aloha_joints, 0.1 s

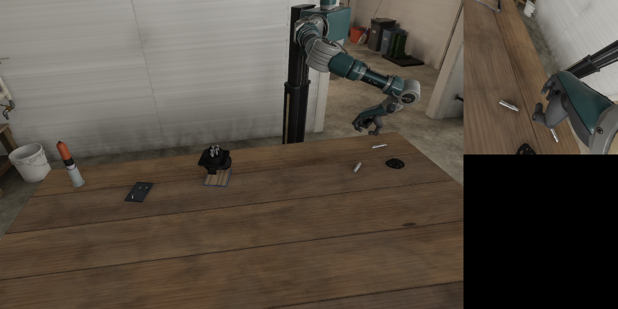R joints 88 44 -110 76 108 -104 -158, 484 -279 156, 0 1 -100, -99 -15 0, 11, tips 17 28 106, 17 66 108, 6 43 74, -10 41 66, -21 39 59. Torso joints 740. Base. Camera 942 -1301 761, -66 50 -56, 63 77 -6
[1.539, 0.763, -1.915, 1.333, 1.886, -1.808, -2.751, 0.12, 0.017, 0.028, 0.106, 0.017, 0.066, 0.108, 0.006, 0.043, 0.074, -0.010, 0.041, 0.066, -0.021, 0.039, 0.059, 0.740, 0.000, 0.000, 0.000]

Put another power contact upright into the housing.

[1.540, 0.764, -1.915, 1.335, 1.886, -1.808, -2.749, 0.12, 0.017, 0.028, 0.106, 0.017, 0.066, 0.108, 0.006, 0.043, 0.074, -0.010, 0.040, 0.065, -0.021, 0.039, 0.059, 0.740, 0.000, -0.015, 0.025]
